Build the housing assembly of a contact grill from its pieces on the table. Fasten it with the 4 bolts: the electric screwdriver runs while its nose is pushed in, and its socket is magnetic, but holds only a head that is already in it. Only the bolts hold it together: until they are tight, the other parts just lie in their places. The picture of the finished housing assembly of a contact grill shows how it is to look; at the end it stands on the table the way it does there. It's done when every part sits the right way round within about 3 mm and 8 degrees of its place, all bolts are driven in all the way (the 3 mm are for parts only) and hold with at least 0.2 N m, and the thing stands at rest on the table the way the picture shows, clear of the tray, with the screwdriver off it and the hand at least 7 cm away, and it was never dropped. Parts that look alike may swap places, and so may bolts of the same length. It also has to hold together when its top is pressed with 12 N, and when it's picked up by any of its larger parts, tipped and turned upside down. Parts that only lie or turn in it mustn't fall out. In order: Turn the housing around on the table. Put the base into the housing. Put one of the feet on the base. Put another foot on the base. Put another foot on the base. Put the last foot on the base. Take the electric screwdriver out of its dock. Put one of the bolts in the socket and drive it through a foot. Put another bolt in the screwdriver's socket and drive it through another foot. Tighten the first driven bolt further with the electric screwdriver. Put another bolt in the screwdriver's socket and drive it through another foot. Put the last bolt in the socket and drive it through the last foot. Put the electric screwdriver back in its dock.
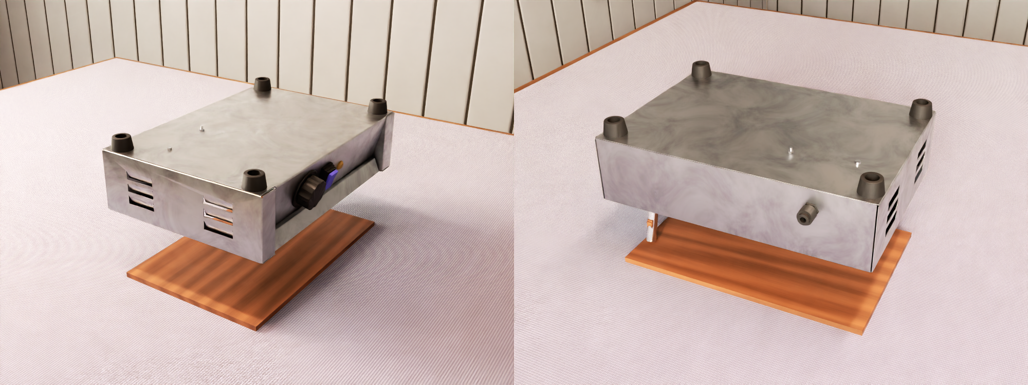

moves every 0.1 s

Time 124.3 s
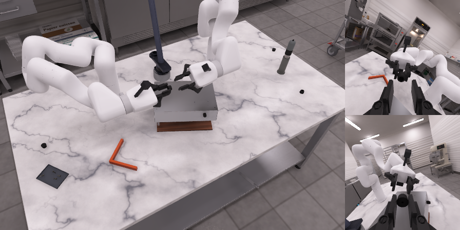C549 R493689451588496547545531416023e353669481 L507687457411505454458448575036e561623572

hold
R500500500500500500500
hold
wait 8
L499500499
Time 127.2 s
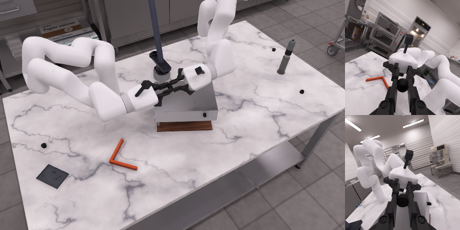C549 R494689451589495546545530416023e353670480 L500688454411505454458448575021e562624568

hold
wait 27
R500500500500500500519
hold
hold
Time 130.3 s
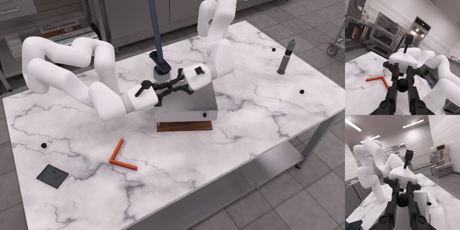C549 R494689451589495546545530416024e353670480 L500688454411505454458448575020e562624568

hold
hold
hold
hold
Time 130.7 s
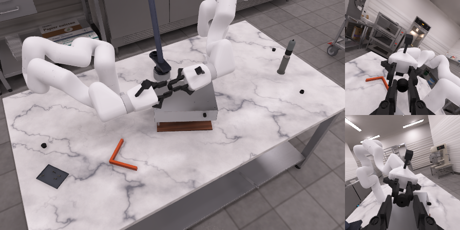C549 R494689451589495546545530416042e353670480 L500688454411505454458448575020e562624568

R497500499500501501500
R493501498499502502500
R484503496497503505500 L501500501500500499500
R475505494496504509500 L503501502501501497500
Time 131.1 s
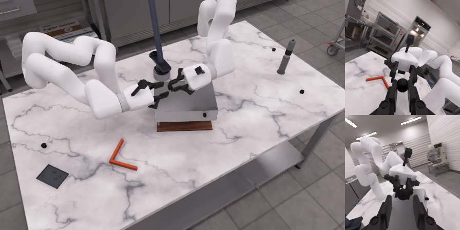C549 R489689449590502543541530414042e352668486 L500689455411506455458449575020e562624568

R466507489495505512500 L507502505503502494500
R459510488495506513500 L511503508504503491500
R454511488495507514500 L513503512506505488500
R452512490495506514500 L514503516507506486500
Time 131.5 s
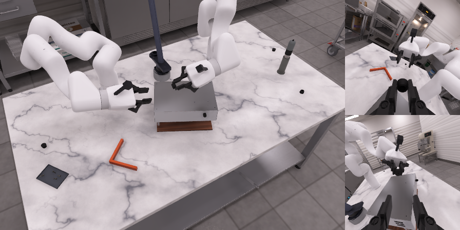C549 R471694445592523533526530408042e354660507 L505690459411522461455449574020e561623573

R451514491495506515500 L517504517506506484500
R453516491496506514500 L518506517506506484500
R453517492496506514500 L519507517506506484500
R451517495496506514500 L520507518506506483500
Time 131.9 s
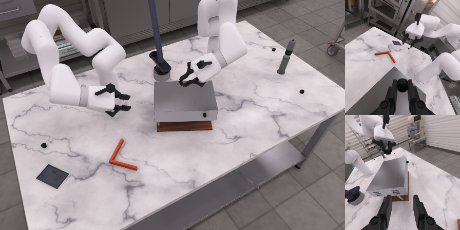C549 R450701441588543521510527404042e360656525 L512692467416545471450454573020e558622581

R453517496497505514500 L520508519506506483500
R452518494498506515500 L522509520505506483500
R453520493498505514500 L521511521505506483500
R453522493498506514500 L521510521505506483500
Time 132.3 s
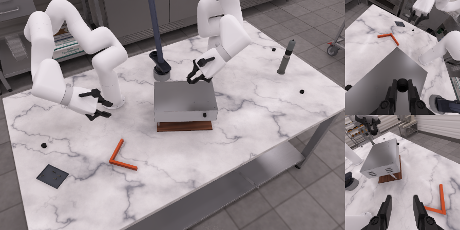C549 R429709438579560512496524403042e367652534 L521697476428567482445462574020e556622587

R453523495499506514500 L520509521504507483500
R453521496499506515500 L519509520504507483500
R452521496499506515500 L519510521504506483500
R453521494499506515500 L520510521503506482500
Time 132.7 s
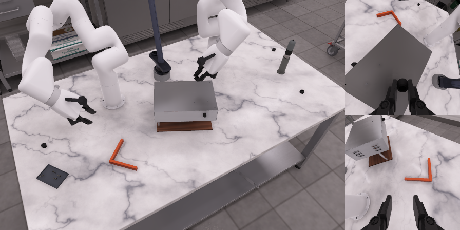C549 R409719436565576504482520404042e373647537 L530701485446583491444471577020e554623592

R453521493499506514500 L519511520502506483500
R453521494500506514500 L517510518502506483500
R453521494500507515500 L517511516502506483500
R456520494501506515500e508488491 L516510515502506483500
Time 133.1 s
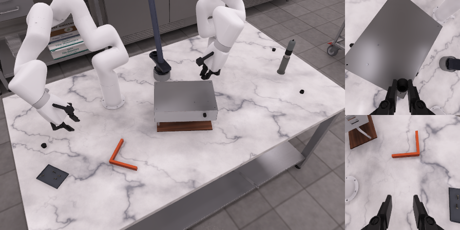C549 R389728433549587499470515406042e378642535 L538705492467594498445483582020e551624598

R457521495501506515500 L515511515502506483500
R455523496501507515500 L514512514500506483500
R455523498501507515500 L512513512500505484500
R455522497502507516500 L509511510500504486500e490504508
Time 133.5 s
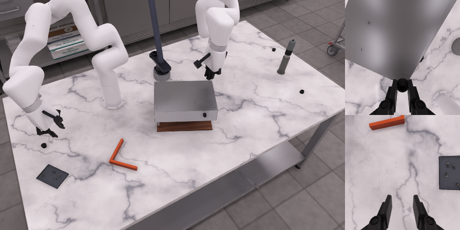C549 R370737432529596497458509410042e381637528 L544711498491600500449495586020e548625602

R459521496502507516500 L507508507500504489500
R459520495502507516500 L505506505500503493500
R464518496503507514500 L503503502500501496500
R471514497502506513500
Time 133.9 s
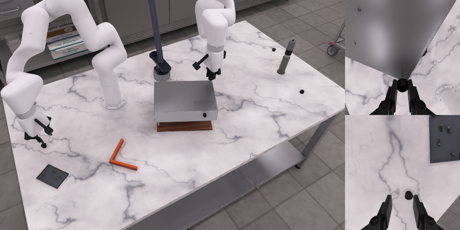C549 R353745430508600499448503415042e384631516 L546713500500600501451500587020e545626603

R480510498501504510500 L499500500
R489506498501502506500
R495502498500501504500
R498501499
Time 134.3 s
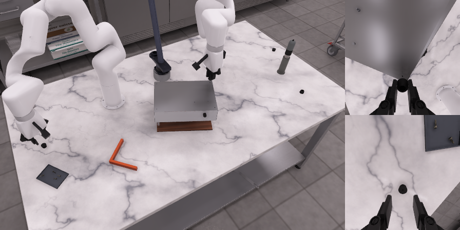C549 R348747429500600500446500416042e385630510 L545713500500600501451500587020e545626603

hold
hold
hold
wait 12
L500501500
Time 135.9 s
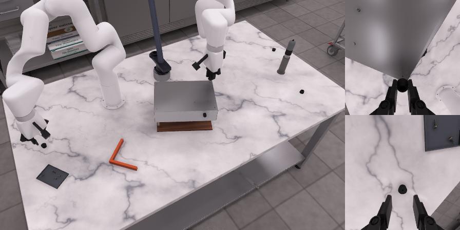C549 R348747429499600499446499416042e386630510 L545713500500600501451499587020e545626603

L500503500
L500505500
L500506500
L500506500
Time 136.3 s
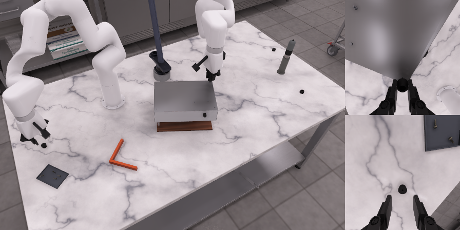C549 R348747429499600499446499416042e386630510 L545715500500600501451499587020e545626603

L500505500
L500504500
L500504501
L499505501
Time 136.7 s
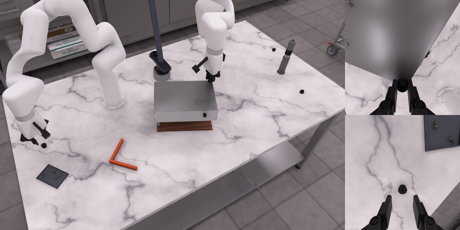C549 R348747429499600499446499416042e386630510 L545716500500600501451499587020e546625602

L499504500
L500504500
L500503500
L500502500
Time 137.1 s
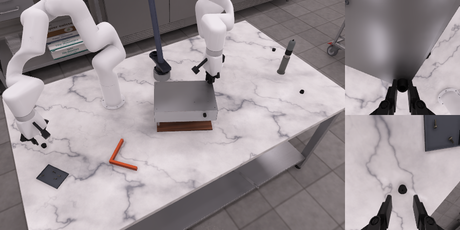C549 R348747429499600499446499416042e386630510 L545718500500600501451499587020e546625602

L500501500
L500502500
hold
L500501500
L500500500
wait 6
L501500500500500500516
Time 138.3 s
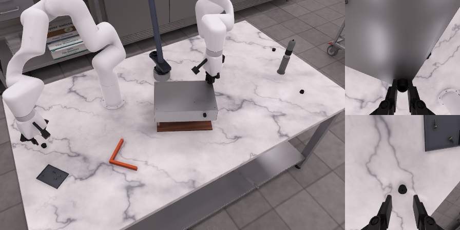C549 R348747429499600499446499416042e386630510 L545719500500600501451499587020e546625602

hold
hold
hold
L499499500
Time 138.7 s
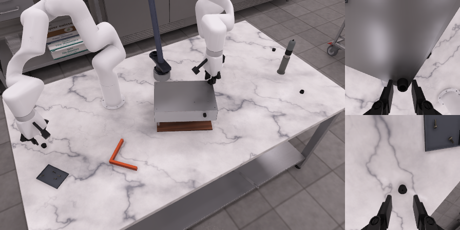C549 R348747429499600499446499416042e386630510 L545719500500600501451499587037e546625602

L499496500
L499492500
L499487500
L499483500
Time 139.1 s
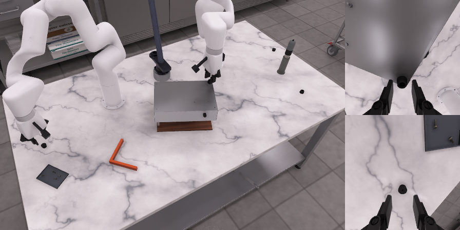C549 R348747429499600499446499416042e386630510 L545715500500600501451500587037e545626603

L500481499
L501483499
L500487499
L500492500
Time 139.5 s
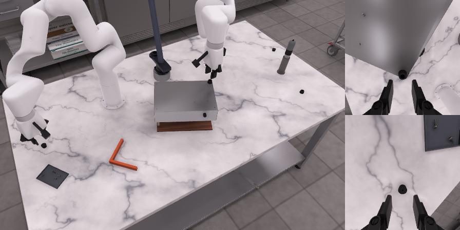C549 R348747429499600499446499416042e386630510 L545708499500600500451500587037e545626605

L500497500
hold
L500500500
hold
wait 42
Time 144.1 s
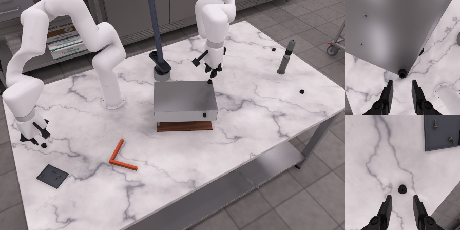C549 R348747429499600499446499416042e386630510 L545707500500600501451499587037e545626605

R500503500
R500506500
R500511501
R499516501
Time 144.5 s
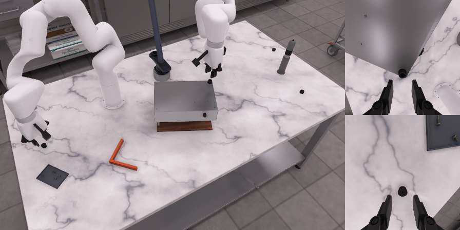C549 R348751429500600500446499416042e384631509 L545707500500600501451499587037e545626605

R499518501
R501516499
R501512499
R500508500
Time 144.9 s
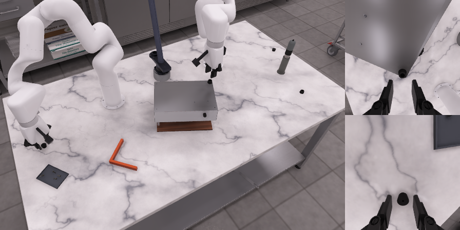C549 R348757429500600500445499416042e379633507 L545707500500600501451499587037e545626605

hold
R500501499
R500500500500500500460
R500500500500500500460
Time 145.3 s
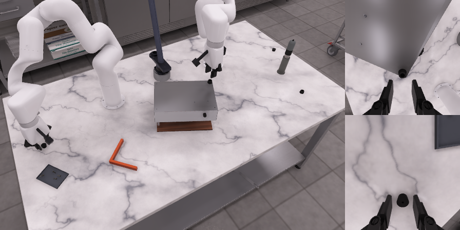C549 R348758429500600499446499416039e378634507 L545707500500600501451499587037e545626605

R500500500500500500460
hold
hold
hold
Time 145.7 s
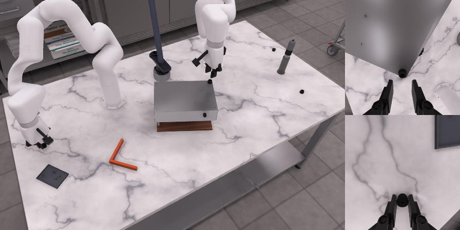C549 R348758429500600499446499416023e378634507 L545707499500600501451499587037e545626605

hold
hold
hold
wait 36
R501496500499500499500 L500496500500500501500
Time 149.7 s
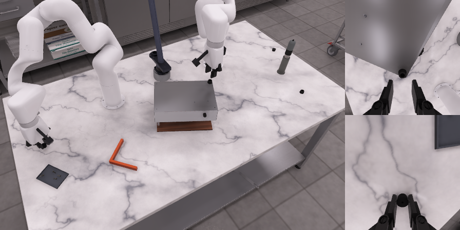C549 R348758429500600499446499416023e378634507 L545707500500600501451499587037e545626605

R503490500499499498500 L499491499499500503500
R507480499498497495500 L496482496497500507500
R512469498497496492500 L493475494496500511500
R515461499496495489500 L490468491495500514500
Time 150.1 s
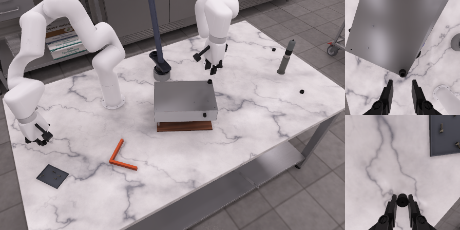C549 R351750429506600496448500414023e382632513 L543700498490599497451498587037e546627607

R518455499495494487500 L487466488495500516500
R521453500495494486500 L485467484495500517500
R526451502495493485500 L484468480494500517500
R530453503495493485500 L482471477494500517500
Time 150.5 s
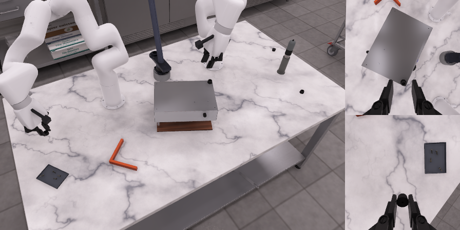C549 R359733429522597491455502410023e384635528 L538688493470595489452495588037e549626606

R533455501496493484500 L479475475494500518500
R537457501497492484500 L478480474494500518500
R538459504497492484500 L478484474493500518500
R540462506497493484500 L477489473493500518500
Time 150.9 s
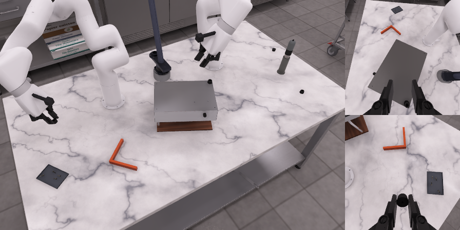C549 R376712431546588489467505406023e382641538 L528677480445581480454491588037e553624599

R543465506497493484500 L475492473494500518500
R546468506498492484500 L475495474494500517500
R546471505498492484500 L476497474493499517500
R547472505498493483500 L474500474493499518500
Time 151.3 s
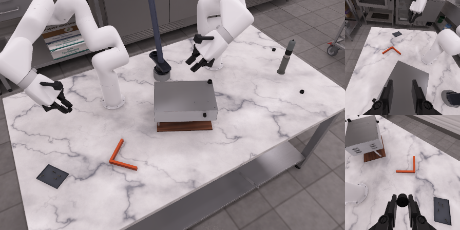C549 R395698433565575492479508403023e379647542 L518673469426562473457488590037e557622591

R547475505499493483500 L476502476494500517500
R548478504499493484500 L476504477494500517500
R548481503499493485500 L476505478494499517500
R548481504500493484500 L476505481494499516500
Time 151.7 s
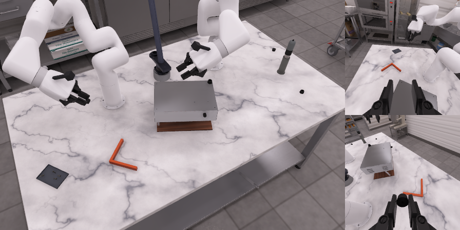C549 R415688435581559498490510401023e374651543 L508674458414540468460485591037e560622580

R549481505500493484500 L478504483494500514500
R548483506500493484500 L484503487496500511500
R548485506501493484500 L489502492498499507500
R549487506501493483500 L493500497498499504500
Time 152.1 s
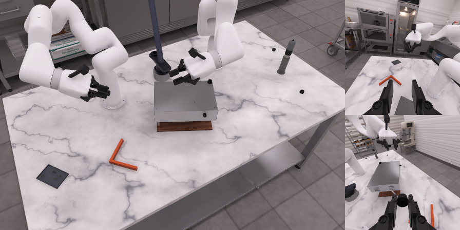C549 R436681438591540508504512401023e368654539 L501675452409523466462485591037e561623572

R549489506502494483500 L497501499
R549491506502494483500e479511478
R551493507502493484500
R553497509503493483500
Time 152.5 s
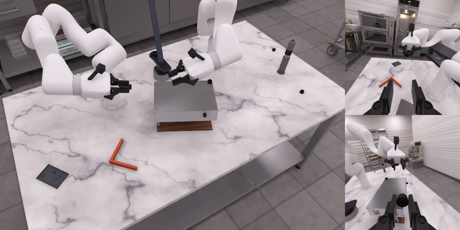C549 R457677441597517520518512402023e360658529 L500675452409522466462485591037e561623571

R552501509504493483500
R548503508504494483500
R543503507504494485500
R535505506504495487500
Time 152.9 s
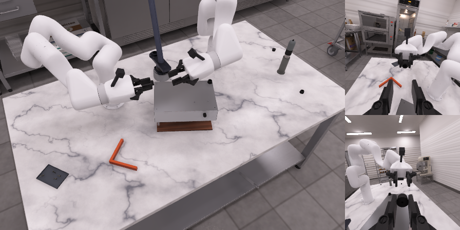C549 R478677445595492530531512406023e353662507 L500675452409522465462485591037e561623572

R528506505504496490500
R520506503503497493500
R513504502502498495500
R506502500
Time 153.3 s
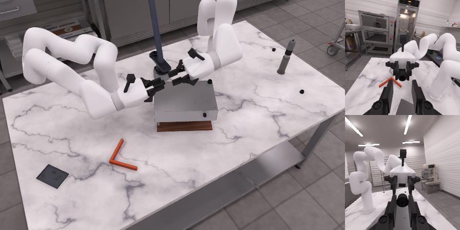C549 R487679447591479535538512408023e352666491 L500675452409522466462485591037e561623572

hold
hold
hold
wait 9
L498501500
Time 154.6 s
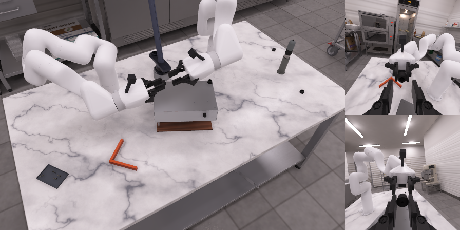C549 R487679447591479535538512408023e352667491 L500675452409522466462485591037e561623571

L495503499
L491504497
L489503495
L489502495
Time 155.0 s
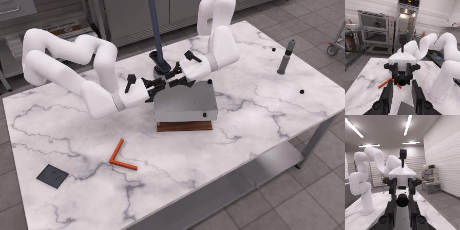C549 R487679447591479535538512408023e352667491 L497677451409522466462485591037e560624569

L491503496
L494503497
L495501498
hold
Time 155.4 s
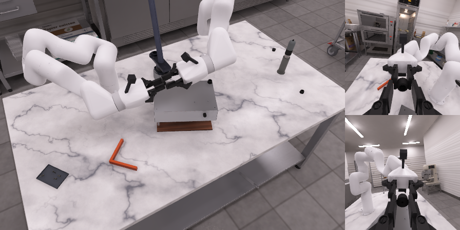C549 R487679447591479535538512408023e352667491 L493678449409522466462485591037e560624567

hold
L501500499500500500464
hold
hold
